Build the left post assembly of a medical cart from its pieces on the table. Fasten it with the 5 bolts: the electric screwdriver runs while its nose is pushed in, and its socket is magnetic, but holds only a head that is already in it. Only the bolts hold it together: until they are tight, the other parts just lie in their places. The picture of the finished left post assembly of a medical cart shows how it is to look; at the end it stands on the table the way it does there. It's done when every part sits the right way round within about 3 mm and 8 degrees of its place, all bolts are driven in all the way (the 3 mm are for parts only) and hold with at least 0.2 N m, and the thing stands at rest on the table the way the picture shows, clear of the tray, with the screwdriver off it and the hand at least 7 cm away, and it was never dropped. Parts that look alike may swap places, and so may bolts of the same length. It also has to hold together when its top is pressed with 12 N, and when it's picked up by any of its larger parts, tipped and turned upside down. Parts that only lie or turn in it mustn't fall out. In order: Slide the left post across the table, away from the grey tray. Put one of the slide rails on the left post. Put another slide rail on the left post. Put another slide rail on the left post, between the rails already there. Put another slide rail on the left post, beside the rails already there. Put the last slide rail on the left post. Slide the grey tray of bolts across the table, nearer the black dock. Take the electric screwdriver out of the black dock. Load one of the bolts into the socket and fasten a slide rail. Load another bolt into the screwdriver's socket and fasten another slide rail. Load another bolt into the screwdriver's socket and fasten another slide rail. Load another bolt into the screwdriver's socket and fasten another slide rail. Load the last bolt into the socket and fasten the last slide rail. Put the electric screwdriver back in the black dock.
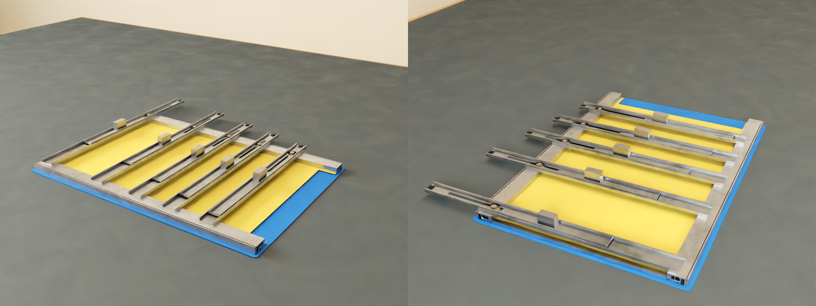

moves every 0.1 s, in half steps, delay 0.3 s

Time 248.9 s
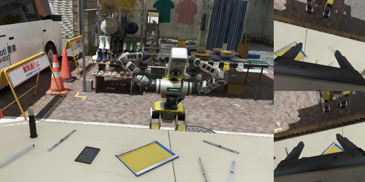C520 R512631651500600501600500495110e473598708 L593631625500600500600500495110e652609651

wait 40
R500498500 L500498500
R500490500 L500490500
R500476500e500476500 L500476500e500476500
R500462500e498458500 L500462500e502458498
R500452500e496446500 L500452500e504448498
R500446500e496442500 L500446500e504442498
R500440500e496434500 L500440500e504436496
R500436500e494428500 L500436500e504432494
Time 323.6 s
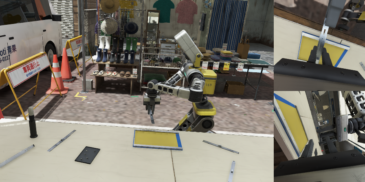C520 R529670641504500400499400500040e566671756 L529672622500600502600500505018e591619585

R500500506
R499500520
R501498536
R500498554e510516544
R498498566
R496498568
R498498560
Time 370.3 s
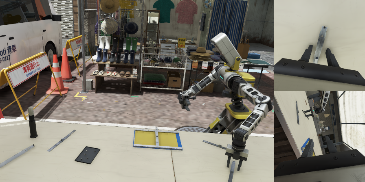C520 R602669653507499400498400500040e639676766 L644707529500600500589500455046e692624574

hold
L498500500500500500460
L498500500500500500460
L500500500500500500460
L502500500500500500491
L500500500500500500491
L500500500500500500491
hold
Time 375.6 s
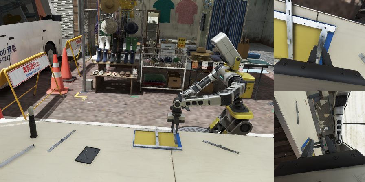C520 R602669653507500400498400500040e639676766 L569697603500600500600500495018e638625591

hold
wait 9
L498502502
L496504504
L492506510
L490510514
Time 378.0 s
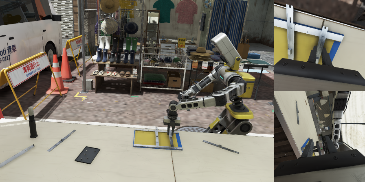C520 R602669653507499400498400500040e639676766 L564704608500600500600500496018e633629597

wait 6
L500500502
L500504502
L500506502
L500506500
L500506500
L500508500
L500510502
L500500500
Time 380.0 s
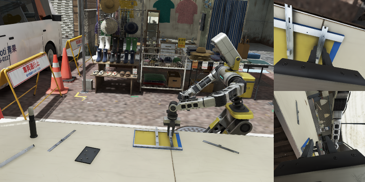C520 R602669653507499400498400500040e639676766 L564705608500600500600500496018e633630597

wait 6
L502500500
hold
L502500502
hold
hold
hold
hold
hold
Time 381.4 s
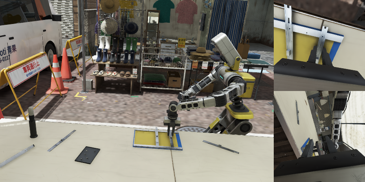C520 R602669653507499400498400500040e639676766 L565705609500600500600500496018e633629597

hold
hold
hold
hold
hold
L500500498
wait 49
L500500500500500500514
hold
hold
hold
hold
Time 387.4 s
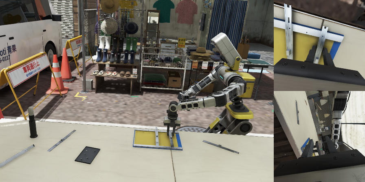C520 R602669653507499400498400500040e639676766 L565705608500600500600500496032e633629597

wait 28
L502490500
L504478500500498500500
L508468498500488500500
L514466494500478500500
L526468489500462500500
L539472483500448500500
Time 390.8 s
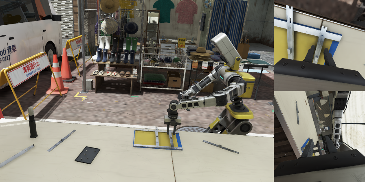C520 R602669653507499400498400500040e639676766 L566700608500600500600500502032e634628595

L547480480500438500500
L553490478500430500538
L555492480500428498500
L557492480500428498500
L555492482500428500500
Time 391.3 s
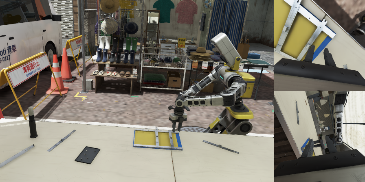C520 R602669653507499400498400500040e639676766 L578694603500600500584500554032e645624586

L555492482500426500500
L555492482502426500500
L553494480502428500500
L553494478500428498500
L555494478500426498500
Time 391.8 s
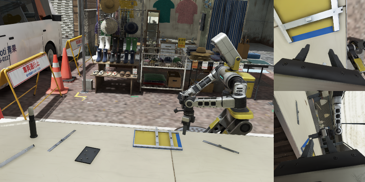C520 R602669653507499400498400500040e639676766 L592692599500600500538500593070e660624579

L553492480500426500500
L551490480500428500500
L553490480500428498500
L557492478500428498500
L557492478500428500500
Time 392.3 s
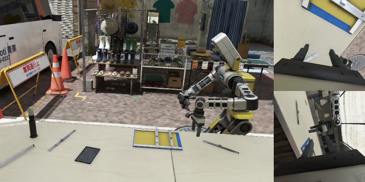C520 R602669653507499400498400500040e639676766 L606690593499600500470500595070e675623575

L553492480500428500500e558506500
L551494480500428500500
L551494480500428500500
L553490480500428498500e558506508
Re504494498 L555490480502428498500
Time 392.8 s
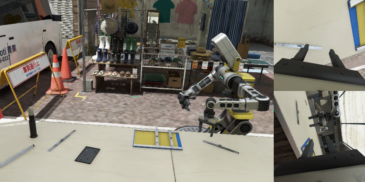C520 R602669653507500400498400500040e639676767 L622688587499600500413499549070e691624574

L555492480500428500500e560508512
Re506494496 L555494482500428500500
L553494482500426500500e555516518
Re504494498 L553492482500426500500
L553494480500428498500e551514522
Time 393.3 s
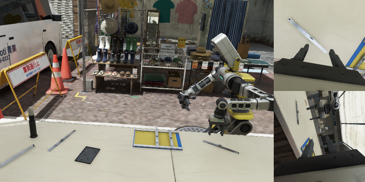C520 R602669653507499400498400500040e639676767 L637685581499600500402500483070e708624577

Re502496498 L551492480500430498500
L547496482500436500500e543508522
L541494483500446500500
L528492487500460500500
L518496493500474500500
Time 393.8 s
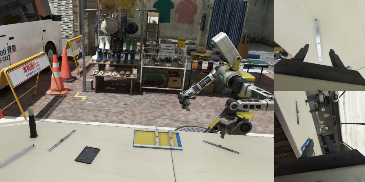C520 R602669653507499400498400500040e639676766 L651683576500600500432500427070e721627583

L510498496500488500500
hold
hold
hold
hold
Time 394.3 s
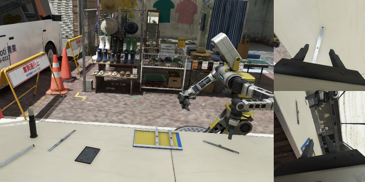C520 R602669653507499400498400500040e639676766 L654683575499600500445500416070e726626586

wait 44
L500502500500500500476
L498508500
L496518502
L492534506
L488548510e486508492
Re500498500 L488558510500502500500
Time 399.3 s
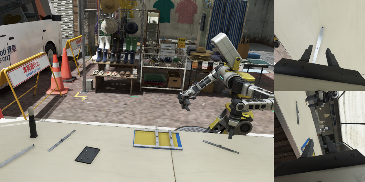C520 R602669653507499400498400500040e639676766 L654685575500600500445500416046e725626586

L488562510e480508489
Re504494496 L492556506
L494548502e486512494
L496534500
L498526500
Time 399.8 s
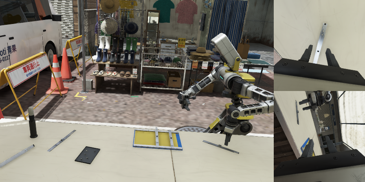C520 R602670653507500400498400500040e639676767 L651700577500600500445500417046e720626583

L500514500
L500508500
L500504500
L500502500
hold
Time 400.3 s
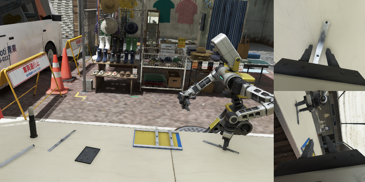C520 R602669653507500400498400500040e639676767 L650706577500600500445500417046e718627582

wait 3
L500502500
L502506500
L502508500
L500508500
L498510500
L500500500
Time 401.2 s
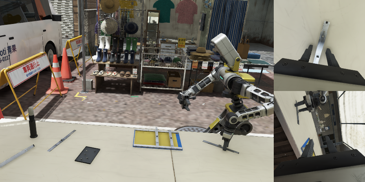C520 R602669653507499400498400500040e639676767 L651707577500600500445500417046e718627582

hold
hold
hold
hold
hold
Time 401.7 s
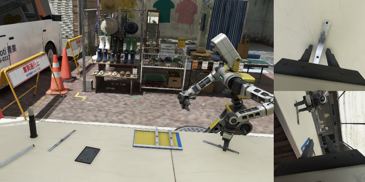C520 R602669653507499400498400500040e639676767 L651707577500600500445500417046e718627582

hold
L498500500500500500460
L498500500500500500460
L500500500500500500460
hold
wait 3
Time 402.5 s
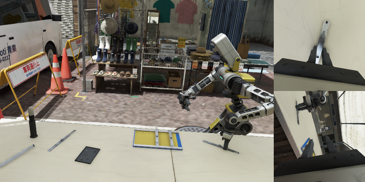C520 R602669653507499400498400500040e639676767 L650707577500600500445500417017e718627582

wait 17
L500492498
L500482498500502500500
L494472502500510500500
L484464505500520500500
L472466509500534500500
L462472511500550498500e468502487
Re500500500 L453482514500562498500
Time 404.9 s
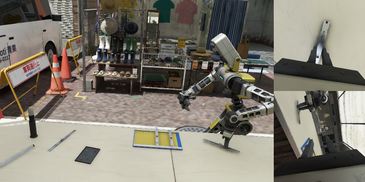C520 R602669653507499400498400500040e639676767 L650703577500600500440500420017e718626582

L445492516500568500500e449498480
L443498518500570500500
L439496518500570502500
L439498516502572502500
L441494514500572500500
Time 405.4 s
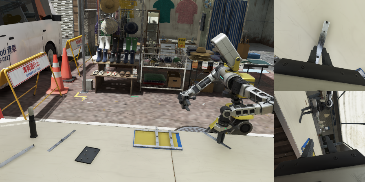C520 R602669653507500400498400500040e639676767 L637697581500600500408500461018e706626577

L443494514500572500500e442504492
L443496516500572500500
L445498516500572500500
L447496516500572502500
L447496516500572502500
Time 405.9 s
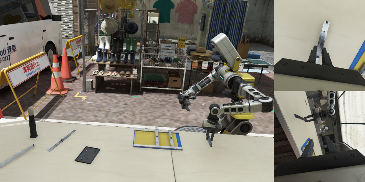C520 R602669653507499400498400500040e639677767 L622696585500600500404500528018e689626574

L445496516500572500500
L445496516500572500500
L443494516500572500500
L443494518500572502500e444492512
L443494520500572500500
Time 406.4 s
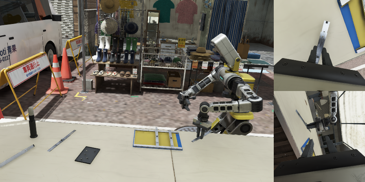C520 R602669653507500400498400500040e639677767 L607695590500600500444500583018e674625575

L445494518500572500500
L445494516500574500500
L443492516500574502500e447494522
Re496504502 L443492516500572502500
L443494516500572500500e447496526
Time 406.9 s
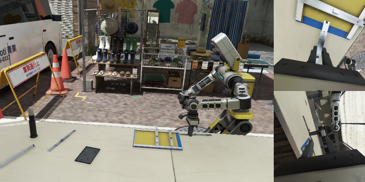C520 R602669653507499400498400500040e639676766 L591694594500600500509500600018e659625579

L443496516500572500500
L443492518500572502500
L447498516498572500500
L445496516498572500500
L445498516500572500500
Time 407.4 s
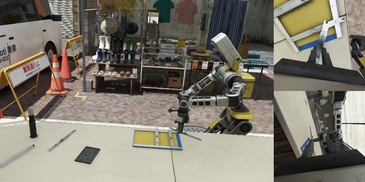C520 R602669653507499400499400500040e639676766 L576692599500600501570500572018e644624587

L451504514500566502500
L458512513500558502500
L468518511500544500500
L478524507500528500500
L488524504500516502500
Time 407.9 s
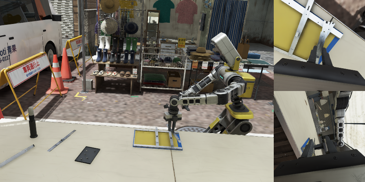C520 R602669653507499400498400500040e639676766 L562692603500600500599500515018e632626598

L496522502
L500514500
hold
hold
hold
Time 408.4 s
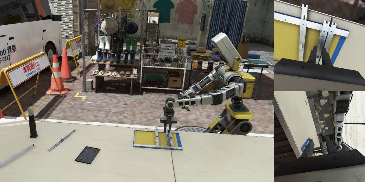C520 R602669653507500400498400500040e639676766 L557698604499600501600501496017e628629602

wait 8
L498500500
L496502502
L494506508
L492510512
L489514516498500498500
L487516516
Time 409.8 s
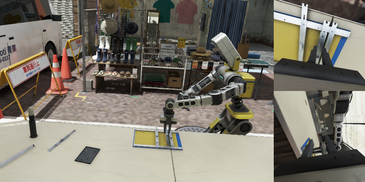C520 R602669653507499400498400500040e639676766 L557699605499600501600501496017e628630603

L488514514
L488510510
L492508506
L498506502
hold
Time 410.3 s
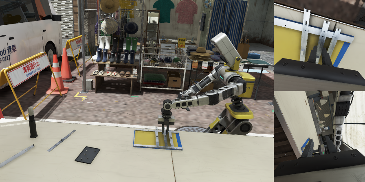C520 R602669653507499400498400500040e639676766 L554703608500600500600500496017e624632609

hold
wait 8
L500502500
L498506500
L498508502
L500508502
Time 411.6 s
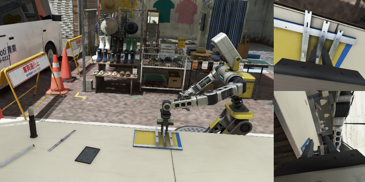C520 R602669653507499400498400500040e639676766 L553704609500600500600500496017e623633609

L500506502
L500510500
L498512500
L500500500
hold
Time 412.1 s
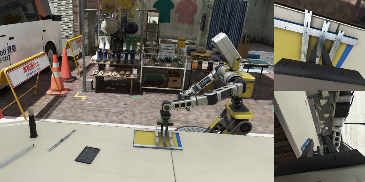C520 R602669653507499400499400500040e639676766 L553705609500600500600500496018e623633610

hold
L500500500
hold
hold
hold
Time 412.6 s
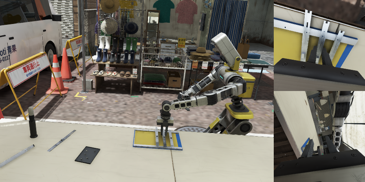C520 R602669653507499400498400500040e639676766 L553705609500600500600500496018e623633610

hold
hold
hold
hold
hold
hold
L500500502
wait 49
L500500500500500500514
hold
hold
hold
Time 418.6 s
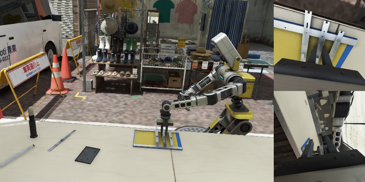C520 R602669653507499400498400500040e639676766 L553705609500600500600500496031e623633610

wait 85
L500498500
L500488500
L502478496
L512468488500502500500
L525464477500504500500
L539466461500504500500
L554472452502506500500
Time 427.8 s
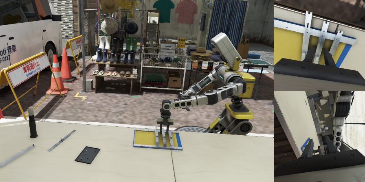C520 R602669653507499400498400500040e639676766 L553702609500600500600500495032e625631607

L564480442502508500500
L570486436500510500538
L572488436500510498500
L572488438500508498500
L572486438500508500500
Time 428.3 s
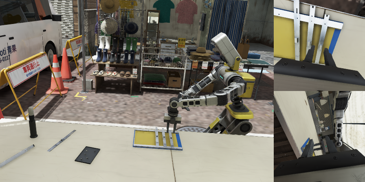C520 R602669653507499400498400500040e639676766 L567694596499600500599501489032e640626590

L574484437500510500500
L576486437502510498500
L576490439502510498500
L574492439500510500500
L572492436500508500500
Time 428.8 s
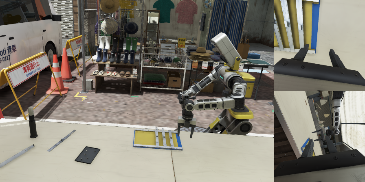C520 R602669653507499400498400500040e639676766 L587690579499600500598501480070e661624579

L570490434500508498500
L570490432500510498500
L572490432500510500500
L574490437500508500500
L572492440500508500500
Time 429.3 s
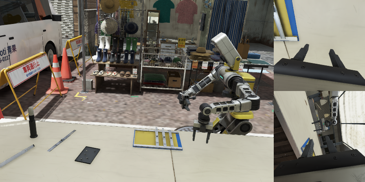C520 R602669653507499400498400500040e639676766 L607687562500600501596500472070e679623575

L572492440500510500500e550504502
L572492438500510500500
L570490438498508500500
L562490444498506498500
L554494452500506498500
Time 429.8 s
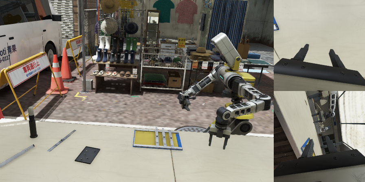C520 R602669653507499400498400500040e639676767 L627685545499600501593501463070e694623575

L537496465
L523496477500502500500e508506500
L510496488
hold
hold
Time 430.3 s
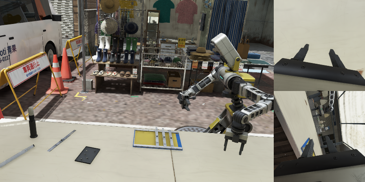C520 R602669653507500400498400500040e639676767 L642683532500600501591501458070e699622575

hold
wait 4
B503500500
B507500500
B511500500
B515500500
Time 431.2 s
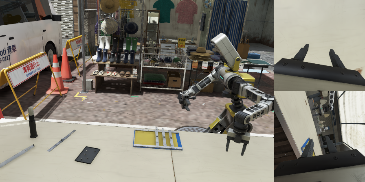C520 R602669653507500400499400500040e639676767 L642683531500600500591501458070e698623575

B520500500
B524500500
B528500500
B531500500
B535500500
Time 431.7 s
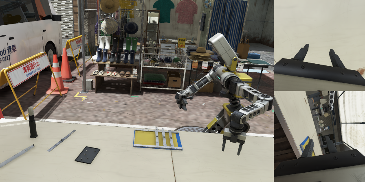C520 R594669653507499400498400500040e629676767 L634683531500600500591501458070e689623576

B539500499
B543500499
B546500500
B549500500
B552500500
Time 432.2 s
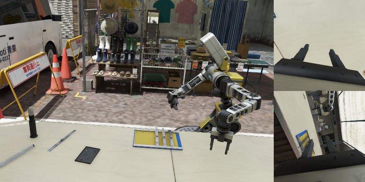C520 R575669654507500400498400500040e610676768 L615683532500600500591501458070e669623577

B555500500
B558500500
B561500499
B564500499
B566500500
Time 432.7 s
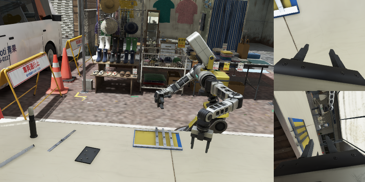C520 R543669656507500400498400500040e580676770 L583683534500600500591500458070e640623578

B567500500
B569500500
B571500500
B572500500
B573500499
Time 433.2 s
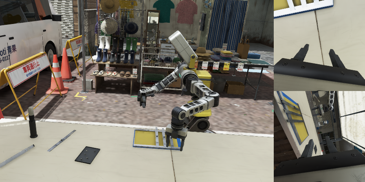C520 R511669658507500400498400500040e544676772 L551683536500600500591500458070e604623580

L498500502500502500500 B574500499
B575500499
L500502500500500500500 B575500500
B575500500
L502500498 B575500500
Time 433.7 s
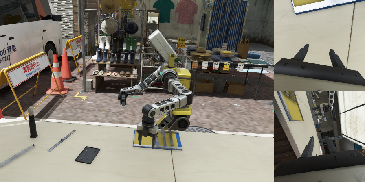C520 R471669660507500400498400500040e504676774 L510683538500600500590500457070e563623582

B575500499
B575500499
B574500500
B573500500
B571500500
